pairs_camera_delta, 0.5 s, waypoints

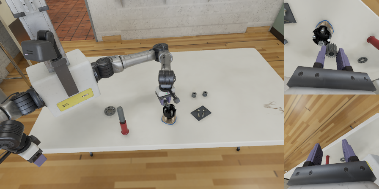R -425 253 690, 6 70 71, -88 -30 37, 56. L 130 34 988, 6 69 72, -95 26 -18, 32. Base. Camera 940, -6 -69 -72

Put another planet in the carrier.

R: position x=+0 y=+0 z=+0 | L: position x=+11 y=+10 z=+23 rotation rx=+0.2 ry=+0.9 rz=+0.5 grip=-11 | base forward=+0 left=+0 turn_left=+0.0
